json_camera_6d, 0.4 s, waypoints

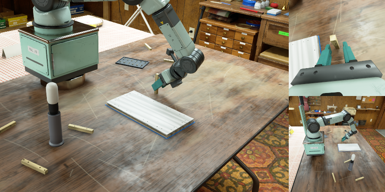R 61 -45 1421, -50 38 78, 74 -27 61, 36. Camera 655, 5 -89 -46
{"arm": {"position": [0.061, -0.045, 1.421], "rotation": [-0.445, -0.884, 0.143, 0.741, -0.273, 0.614], "gripper": 0.036}}

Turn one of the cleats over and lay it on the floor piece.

{"arm": {"position": [0.058, -0.054, 1.423], "rotation": [-0.615, -0.635, 0.467, 0.744, -0.270, 0.612], "gripper": 0.036}}
